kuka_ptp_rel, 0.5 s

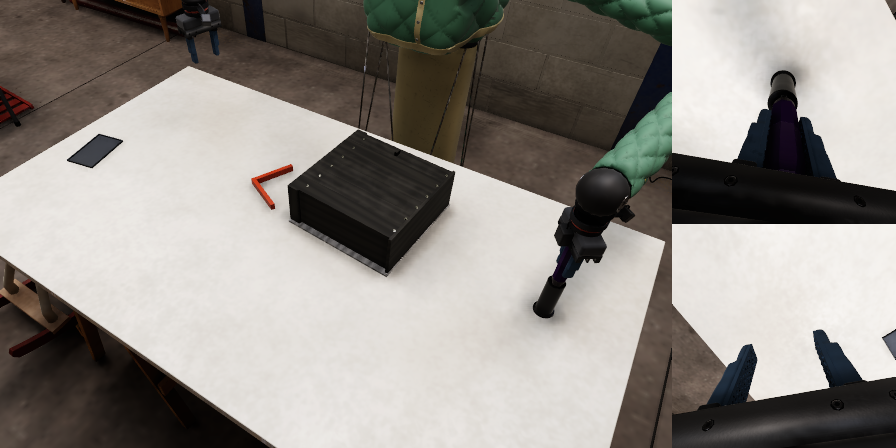R joints 64 81 -68 128 -95 89 -28, 559 -435 1045, 0 0 -100, 96 -27 0, 59. L joints 68 79 -82 96 84 -76 -40, 679 662 923, 0 0 -100, 83 55 0, 27. Torso joints 753. Base. Camera 1524 628 1758, -59 -38 -71, -54 84 0

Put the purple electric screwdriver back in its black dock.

R: PTP_REL {A1 0.00, A2 -0.05, A3 0.00, A4 -0.05, A5 0.00, A6 0.03, A7 0.00}
L: PTP_REL {A1 -0.60, A2 -0.35, A3 -0.16, A4 -0.35, A5 -0.24, A6 0.71, A7 0.06}
L: GRIP(17.5)
